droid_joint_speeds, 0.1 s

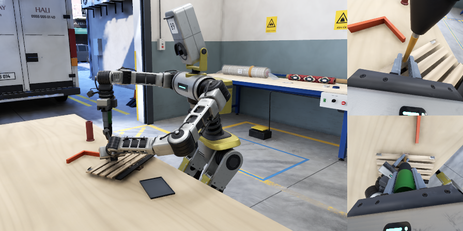R joints 96 15 -87 81 95 -95 97, 474 -21 956, 1 1 -100, -50 -86 -1, 37. L joints 56 31 -75 81 112 -46 114, 474 -17 795, 1 -83 -55, -100 0 -1, 18. Torso joints 350. Base. Camera 666 1271 1306, -36 -90 -24, -93 37 -1

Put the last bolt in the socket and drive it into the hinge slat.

[-0.01, 0.00, 0.00, -0.01, -0.01, 0.01, 0.00, 1.00, 0.00, 0.00, 0.00, -0.01, 0.00, 0.00, -0.01, 0.84, 0.000, 0.000, 0.000, 0.00]
